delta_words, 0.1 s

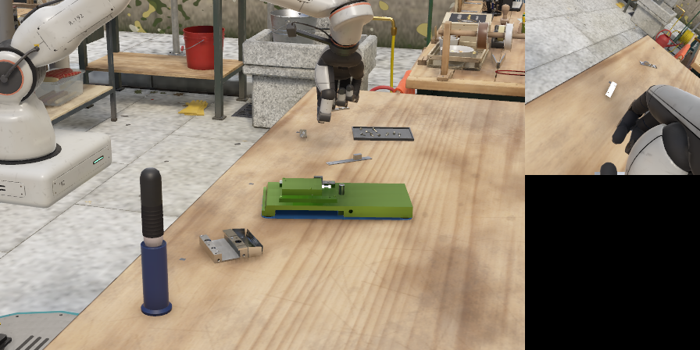R 135 561 1890, -10 99 -13, 4 14 99, 17, tips 24 39 155, 24 94 156, 9 61 105, -14 57 94, -30 56 84. Base. Camera 1415, 0 34 94, 100 0 0

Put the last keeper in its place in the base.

R right 19 down 2 near 4 tipaway 2 cw 15 tipright 1 open 1t500500500i500500500m500500500r500500500l500500500 B500500500
